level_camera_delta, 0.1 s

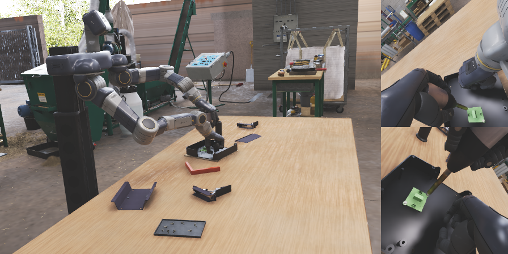R 82 566 1749, 0 100 -1, 72 1 69, 2, tips 18 35 107, 18 60 108, 6 43 74, -10 40 66, -21 39 60. L 66 436 1827, 0 100 0, -96 0 28, 27, tips 14 -25 124, 25 -66 126, 6 -67 125, -11 -43 56, -22 -42 51. Base. Camera 580, -1 23 97, 100 6 0

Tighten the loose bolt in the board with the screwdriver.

R500499500500500500499t500500500i500500500m500500500r500500500l500500500 L500504500500500500485t502478494i498510497m500509497r500500500l500500500 B500500500
